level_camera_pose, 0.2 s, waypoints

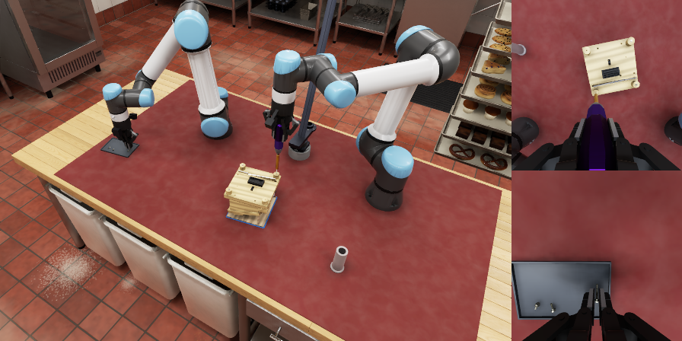R -566 1103 1304, 1 100 0, 94 -1 -33, 6. L 97 808 1017, -2 100 1, -86 -2 51, 30. Camera 1143, 1 70 72, 100 -2 0
R359776576501600500594499467006 L524702504498600501414498551030

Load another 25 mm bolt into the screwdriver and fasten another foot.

R359776576501600500594499467007 L524702504498600501414498551020
